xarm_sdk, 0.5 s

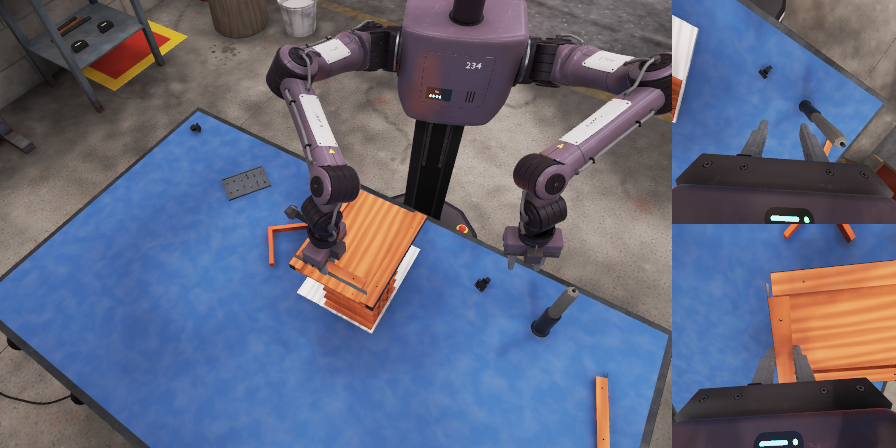R 597 -239 245, 0 0 -100, -94 34 0, 24. L 526 208 256, -1 12 -99, -3 99 12, 45. Base. Camera 1104 -84 1186, -55 -14 -83, -19 98 -4
right.set_servo_cartesian([596.6, -238.9, 245.3, 180.0, -0.1, -110.1])
right.set_gripper_position(189)
left.set_servo_cartesian([526.1, 207.6, 256.4, 173.0, -0.2, -178.1])
left.set_gripper_position(346)
base.move(0.0, 0.0, 0.0)

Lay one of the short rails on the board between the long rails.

right.set_servo_cartesian([596.0, -241.1, 245.1, 180.0, 0.1, -110.1])
right.set_gripper_position(10)
left.set_servo_cartesian([525.5, 205.3, 257.2, 172.8, -0.1, -178.1])
base.move(-0.3, -0.9, 0.0)
